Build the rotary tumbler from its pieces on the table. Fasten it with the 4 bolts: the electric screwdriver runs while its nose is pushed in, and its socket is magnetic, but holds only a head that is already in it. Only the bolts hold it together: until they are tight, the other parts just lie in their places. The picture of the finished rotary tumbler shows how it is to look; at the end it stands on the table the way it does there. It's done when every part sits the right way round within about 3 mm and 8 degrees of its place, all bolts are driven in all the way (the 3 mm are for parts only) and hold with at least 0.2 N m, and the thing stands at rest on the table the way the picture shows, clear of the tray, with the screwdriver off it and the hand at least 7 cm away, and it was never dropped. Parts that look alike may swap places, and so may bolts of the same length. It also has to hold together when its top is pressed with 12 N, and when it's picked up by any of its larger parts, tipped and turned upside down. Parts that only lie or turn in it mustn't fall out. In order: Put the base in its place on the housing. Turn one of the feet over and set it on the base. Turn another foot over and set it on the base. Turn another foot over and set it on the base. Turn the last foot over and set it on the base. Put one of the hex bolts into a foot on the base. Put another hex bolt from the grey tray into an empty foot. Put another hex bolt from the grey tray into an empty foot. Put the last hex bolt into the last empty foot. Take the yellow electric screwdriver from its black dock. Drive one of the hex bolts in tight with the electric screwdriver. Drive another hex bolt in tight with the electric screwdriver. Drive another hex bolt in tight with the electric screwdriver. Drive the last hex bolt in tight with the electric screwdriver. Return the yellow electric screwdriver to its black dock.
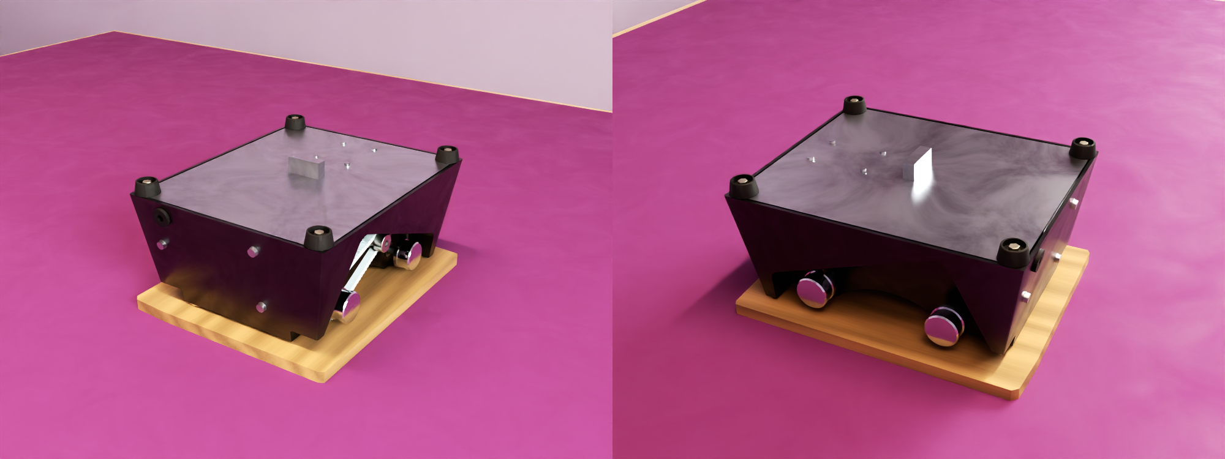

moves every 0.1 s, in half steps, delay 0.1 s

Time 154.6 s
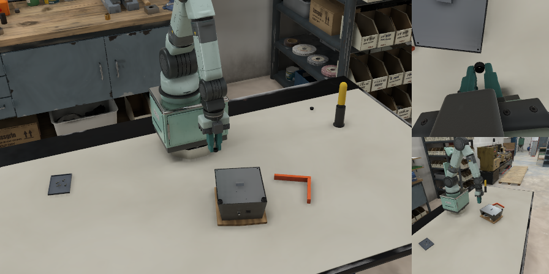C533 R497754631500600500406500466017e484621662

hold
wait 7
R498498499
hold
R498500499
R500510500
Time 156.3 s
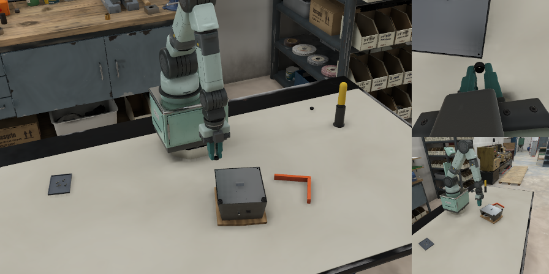C533 R497765631500600501406500466017e487628651

R501514498
R501504498
hold
hold
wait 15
R502506501
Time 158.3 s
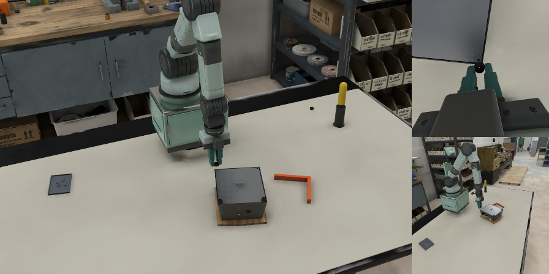C533 R497769630500600501406500466017e489631647

R503512502
R503518502
R503520502
R502518501
R502512501
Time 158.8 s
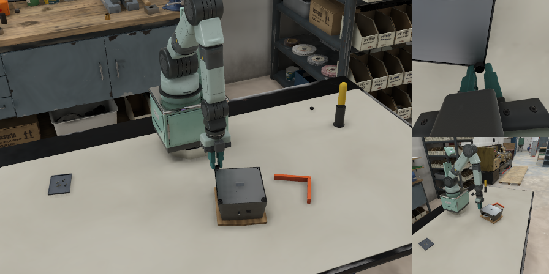C533 R498773631500600501406500466017e491634645

R501506498
R501504498
R500504500
R500504500
hold
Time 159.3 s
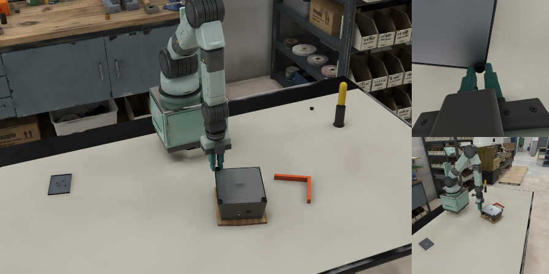C533 R498775631500600500406500466017e492636643

R500500500500500500515
R500500500500500500510
hold
hold
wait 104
R499496502
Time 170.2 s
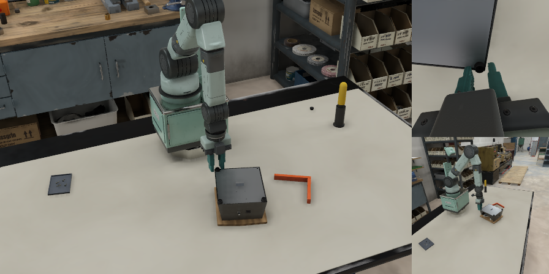C533 R498775631500600500406500466027e492636643

R499490502
R502476501
R511466504502502501505
R528458516506504501500
R547460530510506503500
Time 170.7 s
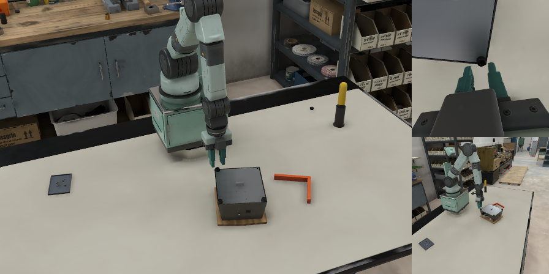C533 R499770632499600501406500467027e491632647

R568468547513508505500
R581478559516510505500
R589484566519512504500
R591486570519512504500
R591490570517512503500
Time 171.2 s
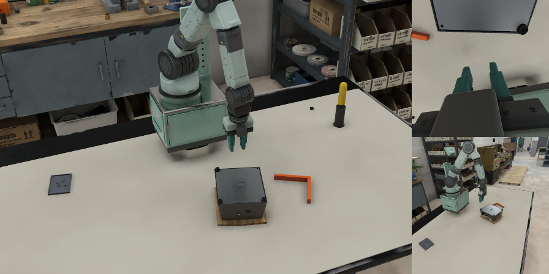C533 R521762647496599516403500476032e502629660

R590494571517512503500
R588496575515510502500
R586496578515510502500
R590496580515510502500
R586498578515510502500
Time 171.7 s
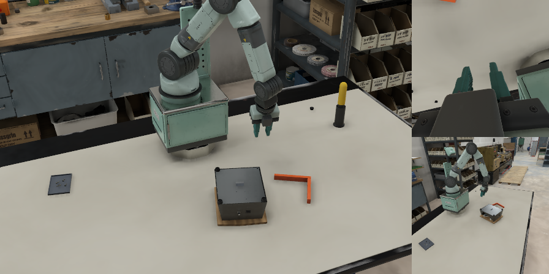C533 R542761665495596529401500485032e511631664

R581502580513510501500
R577504582513508501500
R575502586514508499500
R571504585514510499500
R570506590513510501500
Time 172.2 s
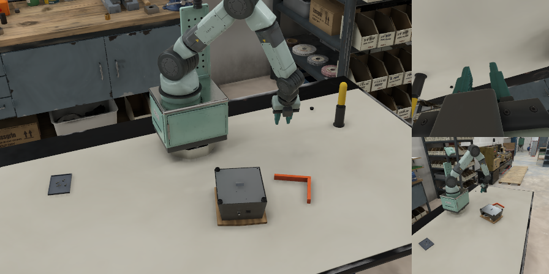C533 R565761689497591542400500494032e524638670

R570510594513508501500
R566512594513508498500
R564512597513510498500
R557512596513510498500
R556512598514508499500
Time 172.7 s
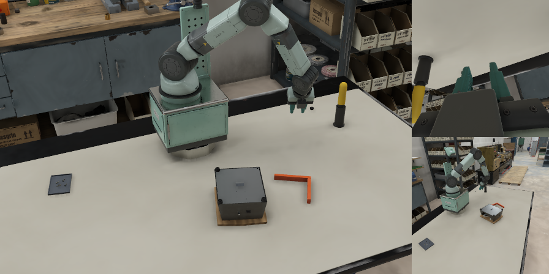C533 R582764714501586552400500502032e535647676

R554514598514508499500
R554518601513510498500
R552520597513510498500
R550522596513508498500
R547526594513508498500
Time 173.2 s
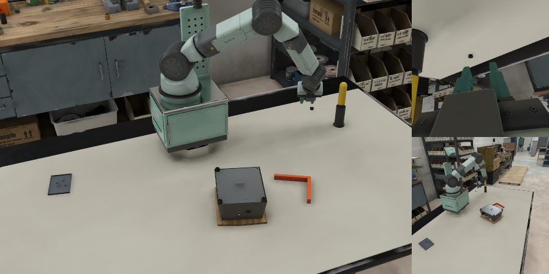C533 R594768738504579561400499508032e543656683

R540530598514510496500
R535534599514510496500
R532542595511508497500
R527556581508506498500
R522562561508506498500
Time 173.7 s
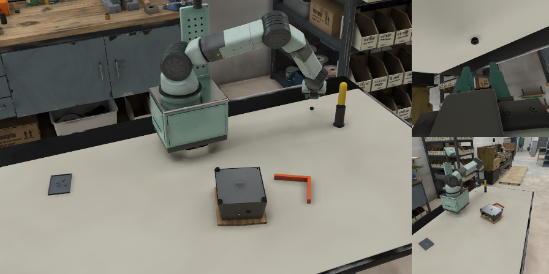C533 R604778763510572568401499515032e552672691

R513556533
R504544516
R500528504
R500514500
hold
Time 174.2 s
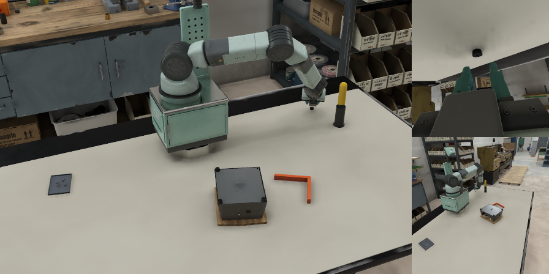C533 R606789770512570570402500517032e556687695

hold
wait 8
R500500500500500500496
R500504500
R502510501
R502520504500500500496
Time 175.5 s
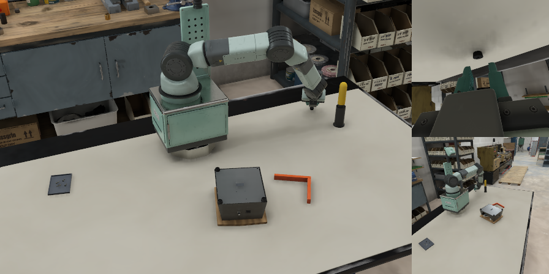C533 R606790770512570570402500517028e556688695

R501524505
R501520503
R497512501
R500504500
R500502500
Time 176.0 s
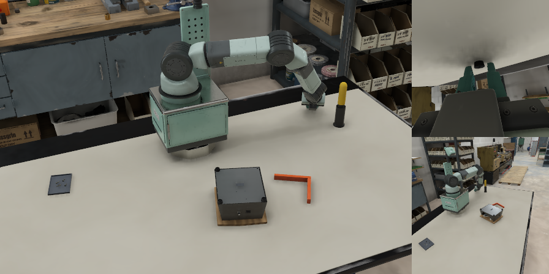C533 R606794770512570570401500517025e557691696

hold
R500500500500500500496
hold
R500500500
R500500500500500500496
hold
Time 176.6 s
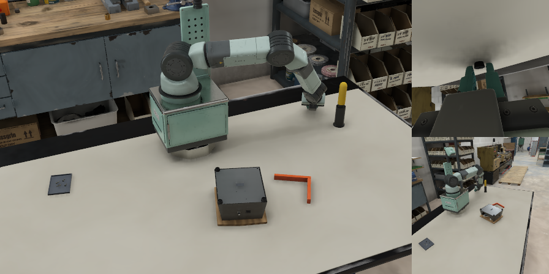C533 R606794770512570570402500517018e557692696

R500500500500500500496
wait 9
R497500501493500500500
R497498501485500503500
R498498503464500507500
R499500502446500510500
R501500503436500511500
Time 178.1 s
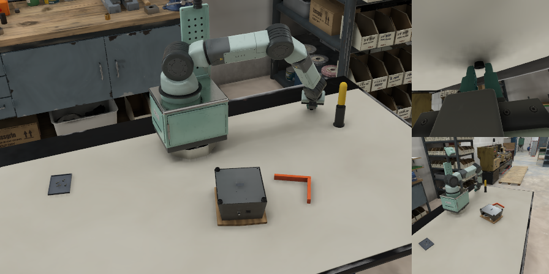C533 R606795770510579561402499517017e556686706

R504500498431500511500
R504500500434500510500
R501502503444500509500
R500506504460500505500
R502506508476500502500
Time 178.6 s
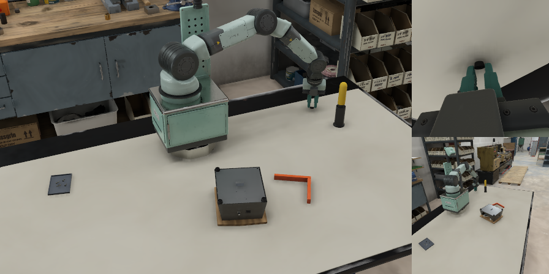C533 R606795771501600508402499517017e542688750

R503506511
R501506514497500501500e503516499
R501506514
R502506517
R502506517
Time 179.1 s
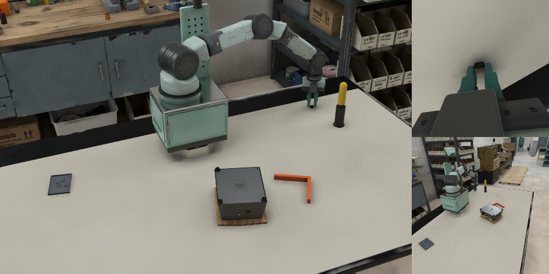C533 R607796774500600500402500517018e542693751

R503506515
R504508514
R504508514
R503506511
R504502509
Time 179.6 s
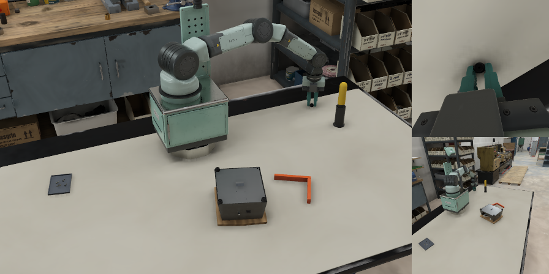C533 R607798778500600500402500517018e542698752

R501502505
R501500503500500500514
R500500500500500500511
hold
hold
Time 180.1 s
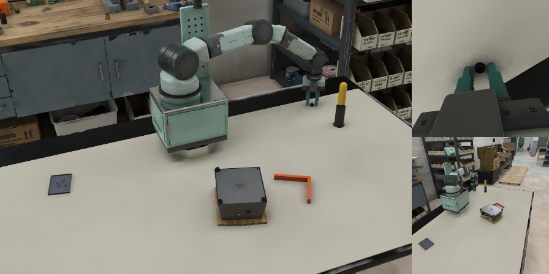C533 R608798779500600501402500517031e542698752

hold
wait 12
R498498499500500500495
hold
hold
R499500502500500500495
